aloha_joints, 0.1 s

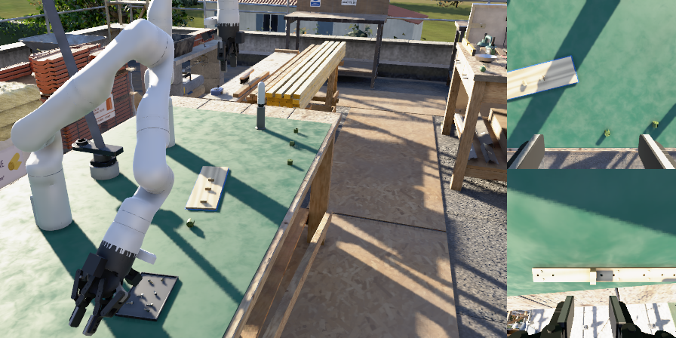R joints 6 54 41 103 26 28 72, 449 -692 73, -17 -68 -72, 97 -24 0, 34. L joints 7 4 -9 90 1 85 164, 391 242 372, 0 0 -100, 0 100 0, 85. Camera 958 -1223 702, -28 86 -42, 95 31 1
[0.120, 0.075, -0.149, 1.578, 0.011, 1.490, 2.871, 1.00, 0.110, 0.947, 0.710, 1.805, 0.461, 0.491, 1.251, 0.40]

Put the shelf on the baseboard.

[0.120, 0.075, -0.150, 1.577, 0.011, 1.490, 2.871, 1.00, 0.096, 0.967, 0.707, 1.800, 0.462, 0.474, 1.247, 0.40]
